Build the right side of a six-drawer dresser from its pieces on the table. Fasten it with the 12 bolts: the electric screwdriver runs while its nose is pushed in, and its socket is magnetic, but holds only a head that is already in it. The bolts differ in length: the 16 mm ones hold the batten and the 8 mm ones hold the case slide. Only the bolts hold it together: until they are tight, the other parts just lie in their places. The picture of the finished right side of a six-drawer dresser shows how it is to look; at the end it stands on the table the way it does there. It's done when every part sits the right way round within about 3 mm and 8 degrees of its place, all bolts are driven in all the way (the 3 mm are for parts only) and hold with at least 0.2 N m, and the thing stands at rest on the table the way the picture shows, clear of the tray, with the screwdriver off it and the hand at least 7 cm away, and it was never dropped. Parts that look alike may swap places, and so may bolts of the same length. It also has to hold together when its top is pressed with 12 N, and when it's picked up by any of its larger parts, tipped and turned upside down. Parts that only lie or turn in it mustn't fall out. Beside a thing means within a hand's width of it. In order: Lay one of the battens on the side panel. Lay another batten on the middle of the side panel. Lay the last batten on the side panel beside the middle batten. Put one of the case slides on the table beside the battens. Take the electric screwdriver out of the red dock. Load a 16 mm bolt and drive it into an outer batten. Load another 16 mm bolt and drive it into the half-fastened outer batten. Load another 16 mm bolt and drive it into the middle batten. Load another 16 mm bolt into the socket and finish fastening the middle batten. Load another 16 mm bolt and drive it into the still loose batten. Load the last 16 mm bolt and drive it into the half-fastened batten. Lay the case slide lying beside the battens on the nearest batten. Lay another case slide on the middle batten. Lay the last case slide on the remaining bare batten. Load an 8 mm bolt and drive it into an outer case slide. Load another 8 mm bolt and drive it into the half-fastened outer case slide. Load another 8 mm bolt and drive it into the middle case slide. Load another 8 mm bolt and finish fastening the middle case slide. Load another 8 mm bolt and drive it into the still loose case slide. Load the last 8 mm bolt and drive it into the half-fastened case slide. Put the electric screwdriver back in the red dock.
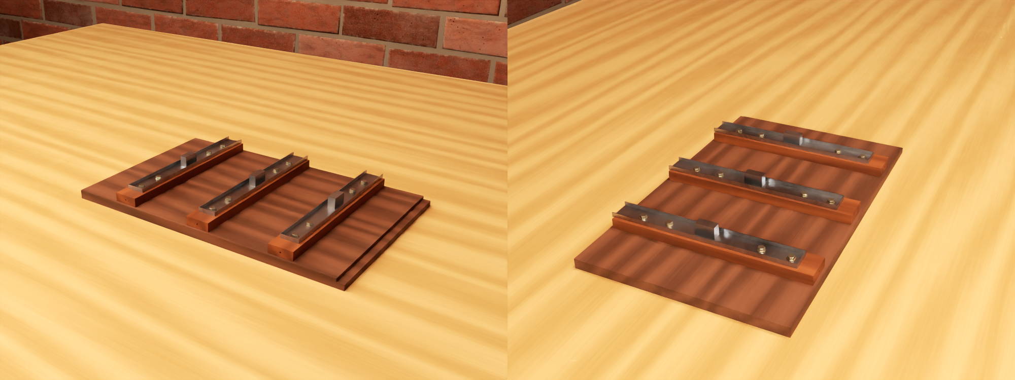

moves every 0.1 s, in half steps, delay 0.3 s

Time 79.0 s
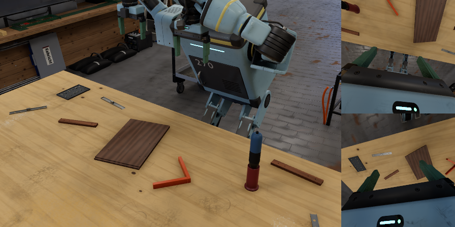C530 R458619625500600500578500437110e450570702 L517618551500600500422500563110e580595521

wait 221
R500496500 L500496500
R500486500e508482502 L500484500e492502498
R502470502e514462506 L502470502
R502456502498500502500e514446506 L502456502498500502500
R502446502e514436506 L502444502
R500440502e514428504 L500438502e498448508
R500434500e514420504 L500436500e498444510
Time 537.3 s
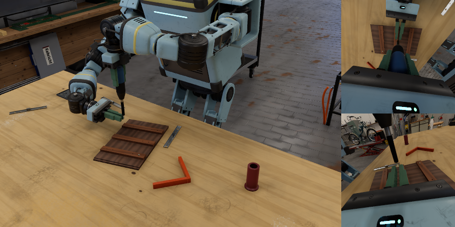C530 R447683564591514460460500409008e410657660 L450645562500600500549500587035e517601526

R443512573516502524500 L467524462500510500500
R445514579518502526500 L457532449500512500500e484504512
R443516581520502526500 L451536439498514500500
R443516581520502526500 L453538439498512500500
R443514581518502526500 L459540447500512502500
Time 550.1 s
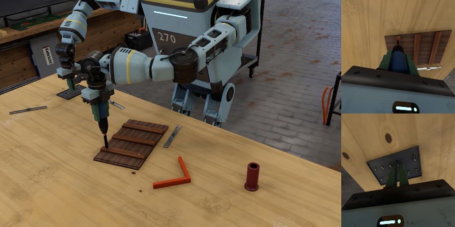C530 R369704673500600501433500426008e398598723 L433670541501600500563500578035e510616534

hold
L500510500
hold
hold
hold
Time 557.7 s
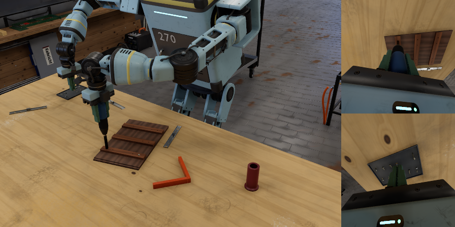C530 R369703673500600500428500431002e399597723 L434671541500600500563500578035e510617534

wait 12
R502496496
R504490490
R514486478498498496500
R527486464496496492500
R541490449494494488500
R551496435494492486500
R559500427494492486500
R559504425492492486500
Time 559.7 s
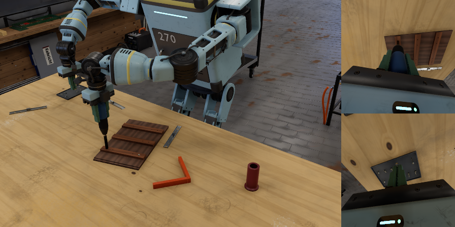C530 R373700668503600498429500430002e399597723 L434671541500600500563500578035e510617534

R559502427492492484500
R561498425492492484500
R561498425492492486500
R559500427492492486500
R561500427490492484500
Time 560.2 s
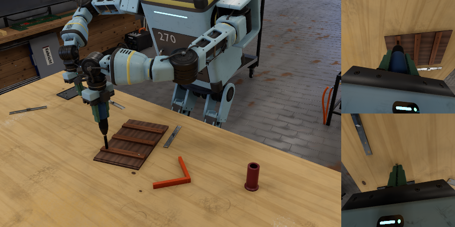C530 R388700649516598492435505424002e396608718 L434671541500600500563500578035e510617534

R561500423490492484500
R559500425490492486500e495546452
R559500427490492486500
R559500427490494486500
R561500427490494486500
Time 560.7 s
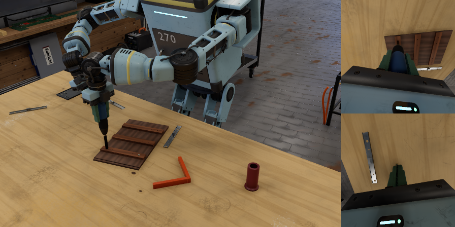C530 R406700626532594485442507419002e394625705 L434671541500600499563500578035e510617534

R561500425490492486500
R561502427490492486500
R561502427488494486500
R559502427488494486500
R557500429488494488500
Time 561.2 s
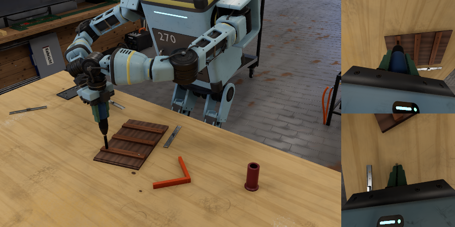C530 R422699606545587480449507414002e395638691 L434671541500600500563500578035e510617534

R559498427488494488500
R559498429488494486500
R557500431488494486500
R549506439490494490500
R537514449492496492500
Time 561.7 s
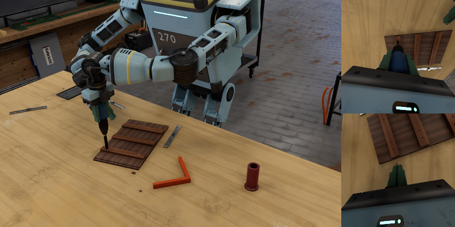C530 R438699585557578474455503411002e400649674 L433671541500600500563500578035e510617534

R524520466
R514524484498500498500
R506522494
R500518498
R498512498 L500508500
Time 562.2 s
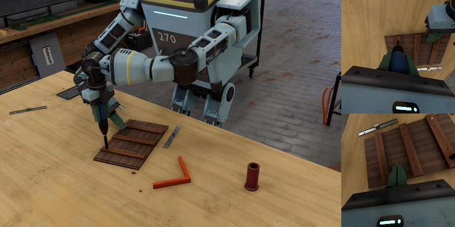C530 R449703572564571471459500409002e406654664 L434671541500600500563500578035e510617534

R498512498500500500500 L500506498
L500500498
L502496498
L502494500
L500490500
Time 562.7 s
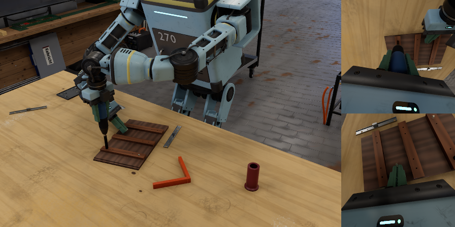C530 R449705572565570471459500409002e407655663 L434670541500600499563500578035e510617534

L500486500
L500486498
L500494498
R500512500
hold
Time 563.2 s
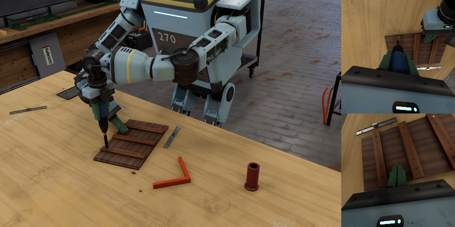C530 R449705571565570471459500409002e407655663 L434668541500600500563500578035e511616533

hold
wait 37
R500504500 L498492500
R500496500500500500500 L500482500500502500500
R500482496498500496500 L506466508500508500500
R502468492496500490500 L514456518500514500500
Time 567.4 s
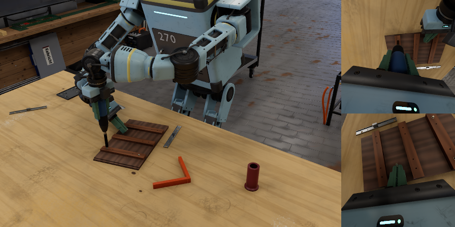C530 R449705571565570471459500409002e407655663 L434668541500600500563500578035e511616533

R504466488492500482500 L522448532500524500500
R504472484490500476500 L529446542502534500500
R504478480488500472500 L535444551500540500500
R506482478486500470500 L539448557500544498500e512476486
R506482478486500468500 L539456557500544498500e512462486
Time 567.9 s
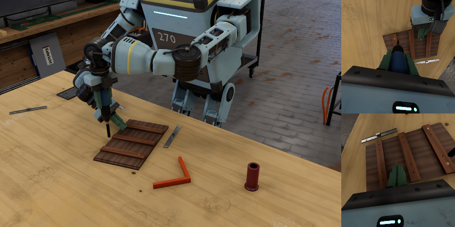C530 R449698569573560467459500409002e408656663 L438656547500600500576500565035e513612530

R506480478486500468500 L537464555502542500500e512462488
R504482480486500470500 L531474542502532500500
R504486480488500470500 L524488528502522498500
R504484482490500474500 L512496514500514498500
R502484486490502478500 L504500504
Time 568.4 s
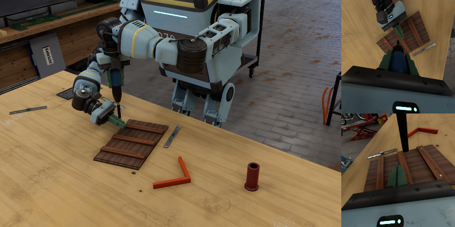C530 R451693563586532462459500409002e414660659 L449645561499600500594500533035e516604526

R502488492494502486500
R502492496496500492500 L500500500
hold
R500498498500500498500
R500498500
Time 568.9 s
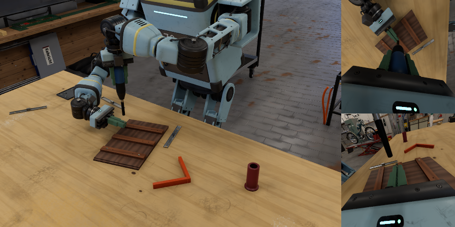C530 R451689559590514459459500409002e419663655 L450645563500600500596500527035e516604526

hold
hold
hold
hold
hold
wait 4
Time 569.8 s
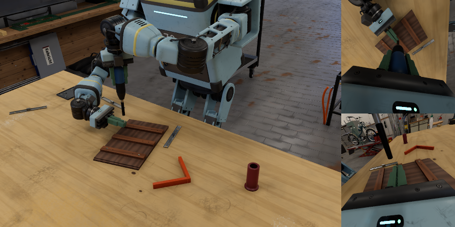C530 R451689559590513459459500409002e419663655 L450645563500600500596500527035e516604526

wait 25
R498494506
R498488510500498500500
R496484510
R498484510
R498486508
R500488504
R500490502
R500492500
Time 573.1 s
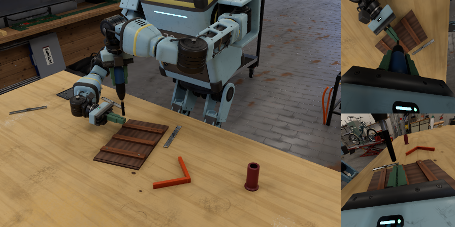C530 R451685562591513460460500408002e417662658 L450645563500600500596500527035e516604526

R500494500
R500494500
R500496498
hold
R502498498
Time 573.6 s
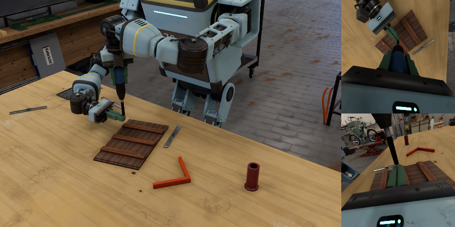C530 R451683562591513460460500408002e416662658 L450645563500600500596500527035e516604526

hold
R504498500
R504498504
R500498504
hold
R496500500
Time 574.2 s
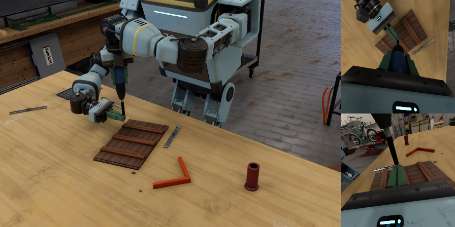C530 R451683562591513460460500408002e417662658 L450645563501600500596499527035e516604526

hold
R498500498
R500498498 L500500500500494500500
L500500500500470500500e502492498
R502498502 L500500500500448500500e502476494
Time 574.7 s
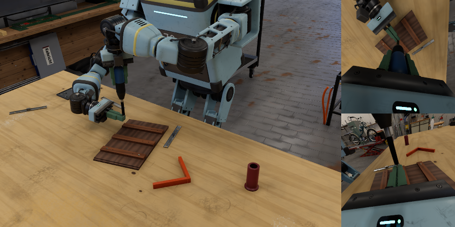C530 R451683562591513460460500408002e417662658 L450645563500600500596500527035e516604526

L500498500500438500500
L498498500500434500500e500492498
L498498498500436500500
L498500500500436500500
L500500498500434500500
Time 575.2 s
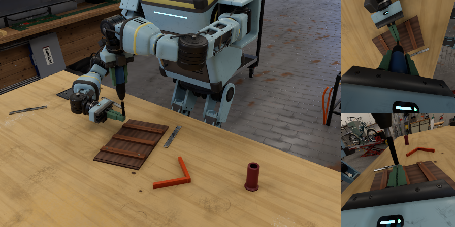C530 R451683562591513460460500408001e416663659 L450645563500600500578499562035e517601525

L500496498500436500500
L500496498500436500500
L500496500498442500500e502496500
L500498500498466500500
hold
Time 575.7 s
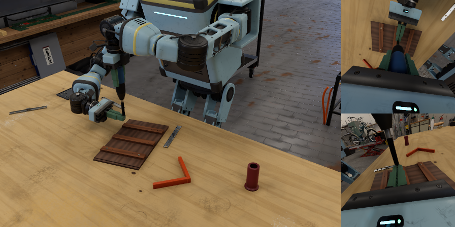C530 R451683562591513460460500408001e416663659 L450645562500600501528499596035e517602526

hold
hold
hold
L500496500
hold
hold
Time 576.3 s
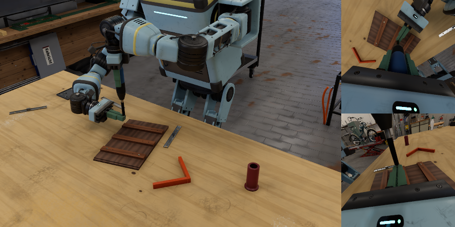C530 R451683562591513460460500409002e416662658 L450645562500600500508500600035e517602526

R500500500
R500498500
L500496500500512500500
R500498500 L500496500500534500500
R500498500 L500496500500550500500
L500498502500554500500
L500498502500556502500
L500498502500556502500e502492498
L500498502500542500500
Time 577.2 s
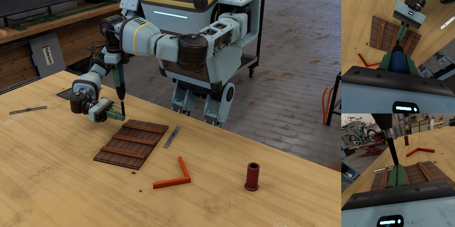C530 R451683562591513460460500409001e416662659 L450645562501600500534499594035e516602526

hold
L500498500500504502500
L500498500
hold
hold
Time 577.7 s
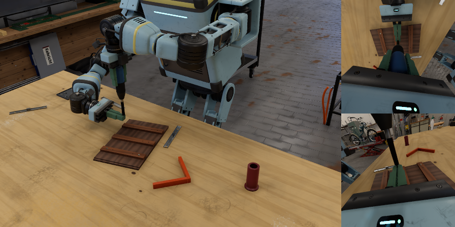C530 R451683562591513460460500408002e416662659 L450645563500600500564500577035e517601526

hold
hold
hold
R502502500
R502504500
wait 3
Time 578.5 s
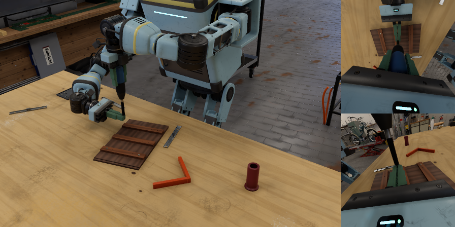C530 R451683562591513460460500408002e416662658 L450645562500600500564500577035e517601526

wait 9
R502500500
R502498500 L500496500500496502500
L498496500500480502500
R502500500500500500514 L498498500500466502500
R502500500500500500507 L498498500500476502500
L500498500500492502500
L502498500
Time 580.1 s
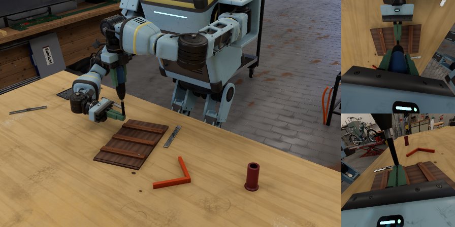C530 R451683562591513460460500409002e416662659 L450645562500600500556500583035e516601526

hold
hold
R498500500
R494500502
R488502506
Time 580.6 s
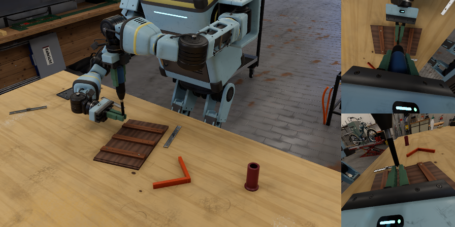C530 R451683562591513460460500409008e416662659 L450645562500600500550500586035e517601525

R476504514500500502500
R462506521502500504500 L502498500
R447508537506500510500 L508502496500502500500
R439510553510502514500 L518510490500504500500
R437512565514502518500 L536520483500506498500
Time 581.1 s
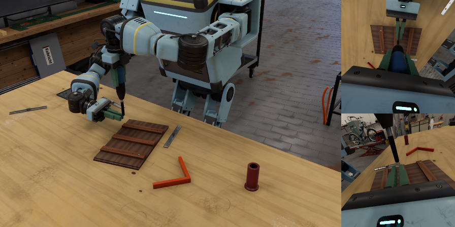C530 R447683564591514460460500409008e415662660 L450645562500600500550500586035e517602525

R443512571518500522500 L552526477500510498500
R443510573518502524500 L566534469500512500500
R441510575518502524500 L570540467500514500500
R439510577518502524500 L562540475500512500500e566518477
R439510577518502524500 L546538483500508500500
